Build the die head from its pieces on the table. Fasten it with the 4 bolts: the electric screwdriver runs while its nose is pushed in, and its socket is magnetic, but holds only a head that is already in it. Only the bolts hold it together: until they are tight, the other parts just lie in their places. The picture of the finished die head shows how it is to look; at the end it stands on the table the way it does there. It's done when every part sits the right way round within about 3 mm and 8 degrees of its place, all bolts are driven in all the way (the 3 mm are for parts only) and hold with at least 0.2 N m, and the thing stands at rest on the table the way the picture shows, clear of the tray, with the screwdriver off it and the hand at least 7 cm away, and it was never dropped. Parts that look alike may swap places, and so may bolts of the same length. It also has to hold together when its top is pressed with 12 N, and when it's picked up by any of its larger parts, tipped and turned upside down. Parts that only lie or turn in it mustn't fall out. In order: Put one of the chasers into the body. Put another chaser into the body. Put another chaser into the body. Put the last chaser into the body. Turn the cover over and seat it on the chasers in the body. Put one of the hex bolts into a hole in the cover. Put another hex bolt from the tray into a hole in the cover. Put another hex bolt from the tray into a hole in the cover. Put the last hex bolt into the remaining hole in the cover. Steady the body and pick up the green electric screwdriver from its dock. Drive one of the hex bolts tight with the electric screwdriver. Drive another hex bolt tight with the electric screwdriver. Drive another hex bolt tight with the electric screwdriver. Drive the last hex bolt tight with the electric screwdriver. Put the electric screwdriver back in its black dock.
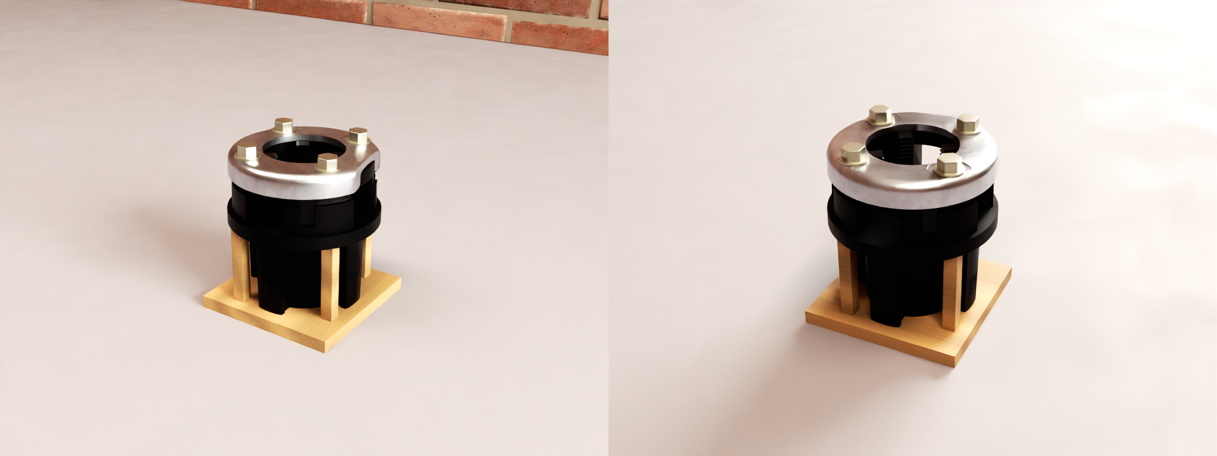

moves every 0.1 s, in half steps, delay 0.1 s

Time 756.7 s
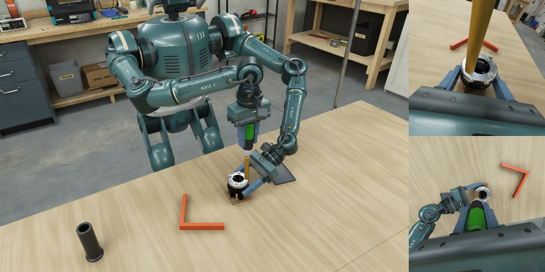C534 R527629428500600500410500456031e456594442 L520673429420545459454500589069e579612516

hold
R502520499
R500520500
R500520500
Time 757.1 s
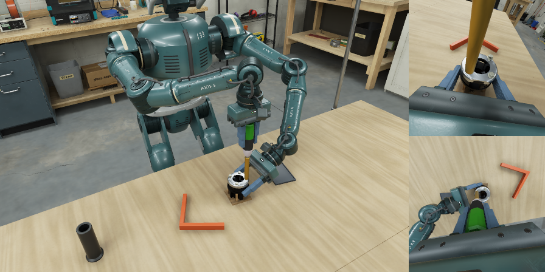C534 R527629428500600500410500456031e456594442 L520673429420545459454500589069e579612516

hold
R502520499
hold
R500522500
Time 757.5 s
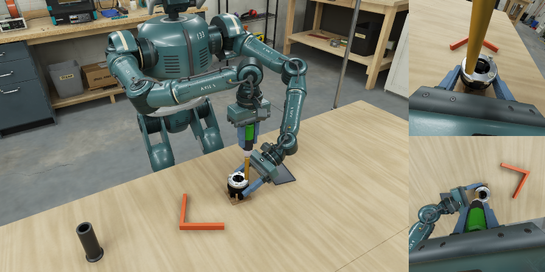C534 R527630428500600500410500456031e456595442 L520673429421545459454500589069e579612516

hold
hold
R502520499
hold
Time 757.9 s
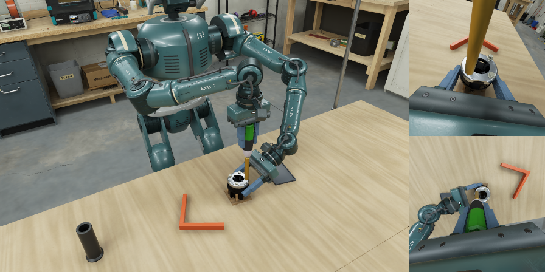C534 R527630428500600499410500456031e455595442 L520673429421545459454500589069e579612516

R502520499
R500520500
R500522500
hold
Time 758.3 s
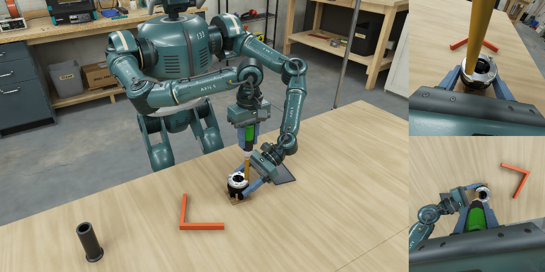C534 R527630428500600499410500456031e455595442 L520673429421545459454500589069e579612516

hold
hold
hold
hold
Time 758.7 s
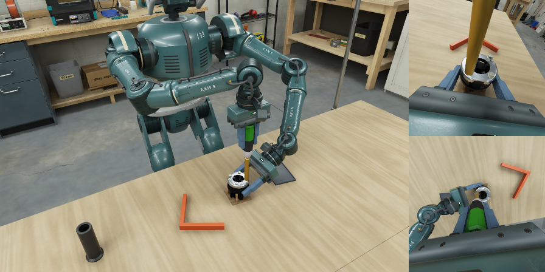C534 R527630428500600499410500456031e455595442 L520673429421545459454500589069e579612516

R500522500
hold
hold
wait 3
Re538602536
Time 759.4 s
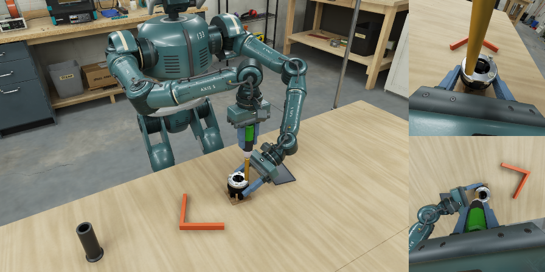C534 R527630428500600499410500456031e455595442 L520673429421545459454500589069e579612516

R502520499
R500514497
R498504497e498508501
R499490498
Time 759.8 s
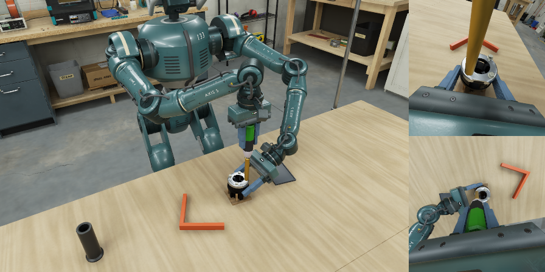C534 R527630428500600499411499455031e461606447 L520673429421545459454500589069e580613516

R498480501e494474492
R498472501
R490464503e487466487
R474478505e468480479
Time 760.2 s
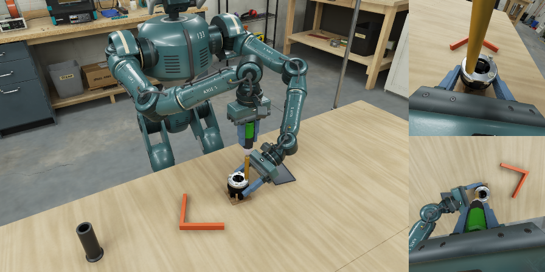C534 R527627428500600500410500456031e460602445 L520673429420545459454500589069e579612516

R458488505e452490474
R451494508e449498476
R456498509e454498480
R468500507
